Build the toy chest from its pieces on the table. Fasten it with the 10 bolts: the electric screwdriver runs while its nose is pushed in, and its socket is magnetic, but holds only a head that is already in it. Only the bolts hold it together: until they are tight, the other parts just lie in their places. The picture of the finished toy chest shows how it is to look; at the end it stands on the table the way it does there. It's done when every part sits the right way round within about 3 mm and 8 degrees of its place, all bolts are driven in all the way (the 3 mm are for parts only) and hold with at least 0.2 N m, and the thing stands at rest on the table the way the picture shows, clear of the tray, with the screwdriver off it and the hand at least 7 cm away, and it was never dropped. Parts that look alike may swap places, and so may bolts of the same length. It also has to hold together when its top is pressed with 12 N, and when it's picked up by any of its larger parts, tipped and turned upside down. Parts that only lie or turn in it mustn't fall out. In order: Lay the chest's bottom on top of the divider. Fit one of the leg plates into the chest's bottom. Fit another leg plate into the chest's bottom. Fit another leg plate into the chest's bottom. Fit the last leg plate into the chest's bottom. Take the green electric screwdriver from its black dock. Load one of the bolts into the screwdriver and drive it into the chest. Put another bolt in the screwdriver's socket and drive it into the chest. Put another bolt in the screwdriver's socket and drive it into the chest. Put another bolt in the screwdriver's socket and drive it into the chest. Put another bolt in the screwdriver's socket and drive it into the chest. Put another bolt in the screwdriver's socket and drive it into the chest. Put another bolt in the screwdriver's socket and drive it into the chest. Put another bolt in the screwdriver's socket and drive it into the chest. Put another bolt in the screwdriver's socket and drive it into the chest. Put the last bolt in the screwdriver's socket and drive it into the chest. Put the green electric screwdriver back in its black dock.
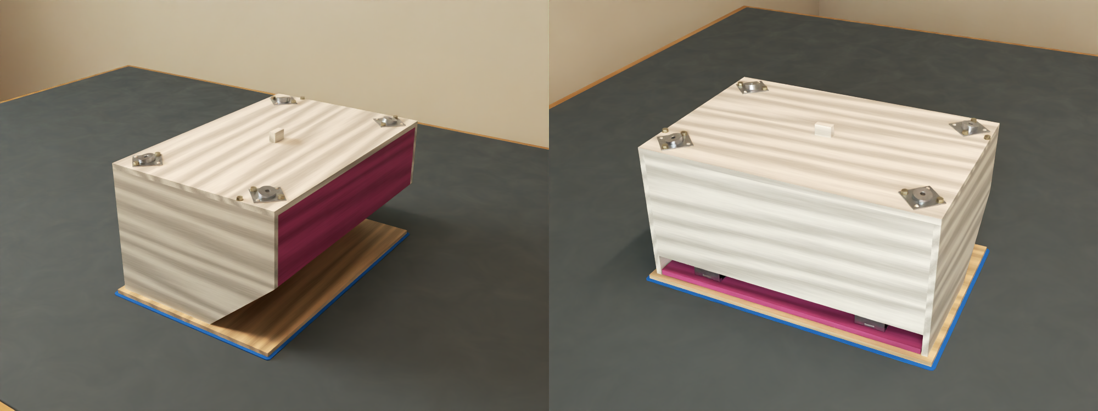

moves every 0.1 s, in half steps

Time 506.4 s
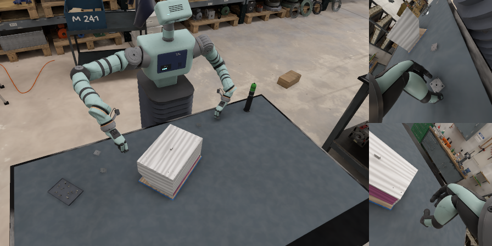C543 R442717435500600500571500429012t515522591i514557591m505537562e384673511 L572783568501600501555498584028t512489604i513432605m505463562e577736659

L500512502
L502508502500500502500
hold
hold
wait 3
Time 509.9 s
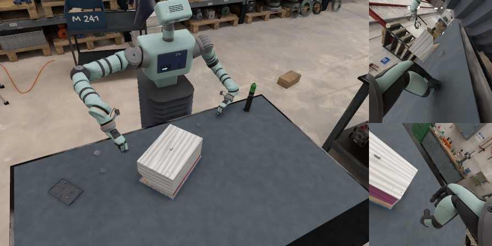C543 R442717435500600500571500429012t515522591i514557591m505537562e384673511 L574784573480593469551537578000t513466602i514454603m506462553e566736667

Lt501493498m500500499
Li501507498
hold
hold
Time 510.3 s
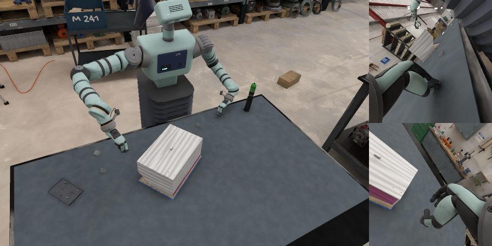C543 R442717435500600500571500429012t515522591i514557591m505537562e384673511 L574784573480593469551537578000t513466602i514454604m506462553e566736667

Lt501492497i502508497
hold
Li501508497
hold
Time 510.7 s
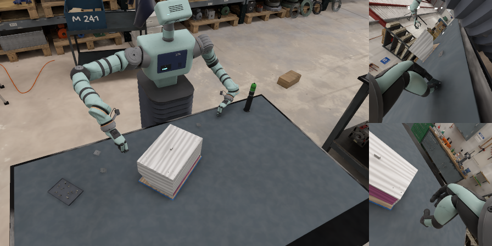C543 R442717435500600500571500429012t515522591i514557591m505537562e384673511 L574784573480593469551537578000t513466603i515454604m506462552e566736667

hold
hold
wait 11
L500496502
L500494502
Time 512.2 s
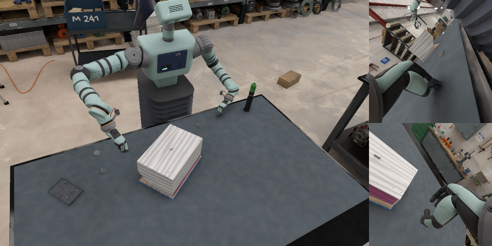C543 R442717435500600500571500429012t515522591i514557591m505537562e384673511 L574783573480593469551537578000t513466603i514454604m506462552e566736667

L500490500
L502484498
L506476492500496500500
L512468482500492500500
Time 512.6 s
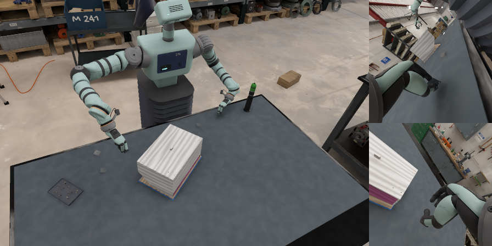C543 R442717435500600500571500429012t515522591i514557591m505537562e384673511 L575780572480593469550537578000t513466603i514454604m506462552e567735667

L517460468500490500500
L527454449498486500500
L533450437498482500500
L536450425500478500500e533514451
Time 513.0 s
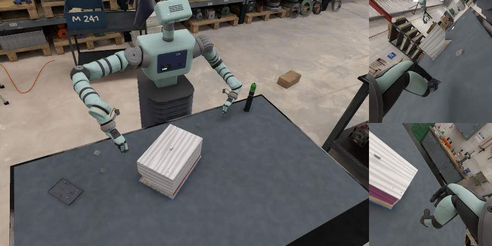C543 R442717435500600500571500429012t515522591i514557591m505537562e384673511 L581771561483593467541537583000t513466603i514454604m506462552e574736662

L538452417500476500500
L540454415498474500500
L542454417498474500500
L542452417498476500500t500492498e532512425
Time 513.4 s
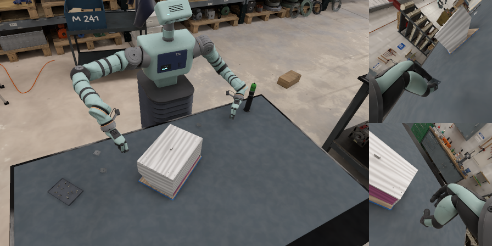C543 R442717435500600500571500429012t515522591i514557591m505537562e384673511 L590761542489593464525538589000t513466603i514454604m506462552e583738648

L542452417500476498500
L542452419500474498500i502509497
L542450421498474498500t501491497e520504416
L540450421498476500500i502510496
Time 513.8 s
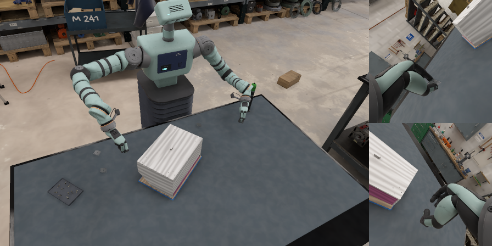C543 R442717435500600500571500429012t515522591i514557591m505537562e384673511 L600751523496593463509538592000t513466603i515454604m506462552e589739630

L540448419500476500500
L542448417500474498500t501490496e510490402
L542452419500476498500
L540454421500476498500
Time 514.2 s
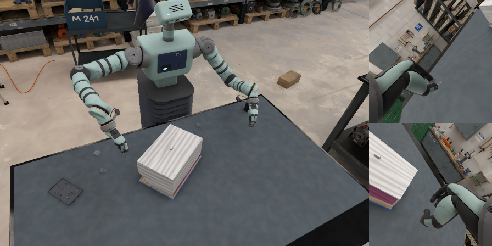C543 R442717435500600500571500429012t515522591i514557591m505537562e384672512 L609740505502593463492537592000t512466603i515455604m506462552e592736610

L536458427498476498500
L531462441498480498500
L523470455500486498500t502491496
L515480472500490498500
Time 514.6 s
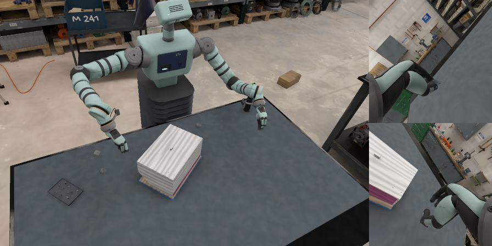C543 R442717435500600500571500429012t515522591i514557591m505537563e384672512 L617733491508593463479538590000t512466603i515455604m506462552e593731594

L508488484
L502494496500498500500t502490497
hold
L500498502
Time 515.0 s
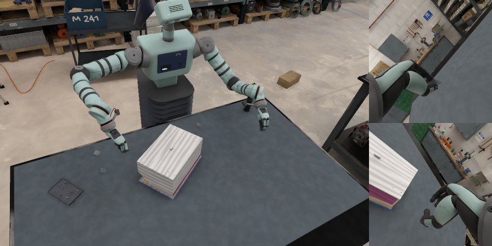C543 R442717435500600500571500429012t515522591i514557591m505537562e384672512 L618731488509593464477538590000t513466603i515455604m506462552e593730592

hold
hold
B500499500
Lt503490496 B500495500
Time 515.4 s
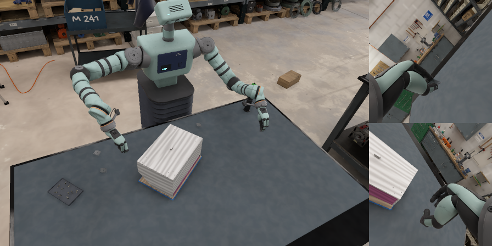C543 R442717435500600500571500429012t515522591i514557591m505537562e383672512 L618732488509593464477538590000t513466603i515455604m506462552e593730592

B500487500
B500479500
B500471500
B500464500
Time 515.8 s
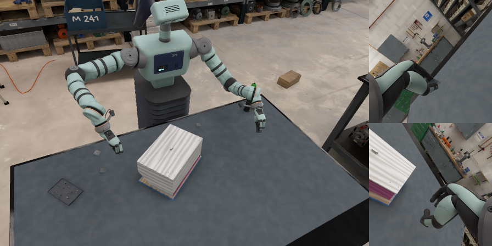C543 R435717432500600500571500429012t515522591i514557591m505537562e376672508 L610732485509593463477538590000t513466603i515454604m506462552e585730588

B500457500
B499451500
B499446500
B500441501
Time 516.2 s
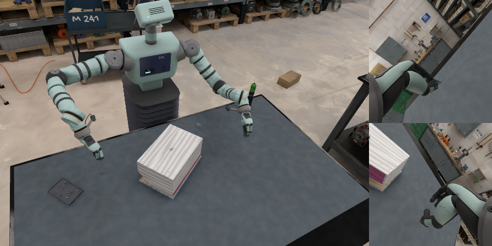C543 R415717423500600500571500429012t515522591i514557591m505537562e356672499 L591732476509593463477538590000t513466603i515454604m506462552e566730579

B500437501
B500433500
B500432500
B500431500
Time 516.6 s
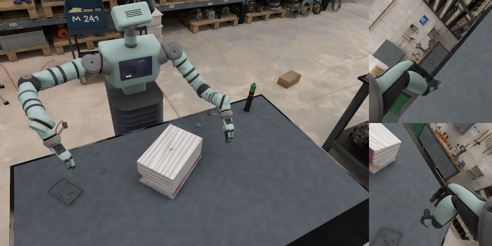C543 R389717410500600500571500429012t515522591i514557591m505537562e330672487 L564732463509593464477538590000t513466603i515454604m506462552e539730567

B500430500
B499430500
B499432500
B500435500
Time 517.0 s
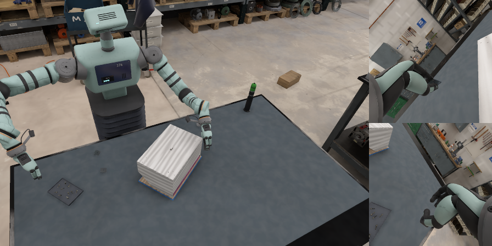C543 R361717397500600500571500429012t515522591i514557591m505537562e302672474 L536732451509593464477538590000t513466603i515454604m506462552e511730554

Li501509497 B500438500
B500443500
B500448500
Lt503490496i501511496 B499453500
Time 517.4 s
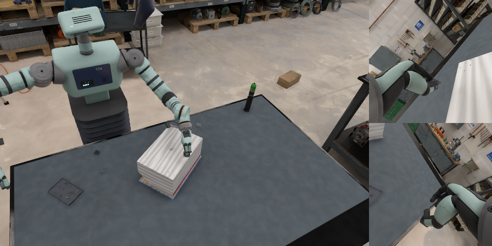C543 R337718386500600500571500429012t515522591i514557591m505537562e279672463 L513732439509593464477538590000t513466603i515454605m506462552e488730543

B499460501
B500467500
Lt502489496 B500475500
B500483500
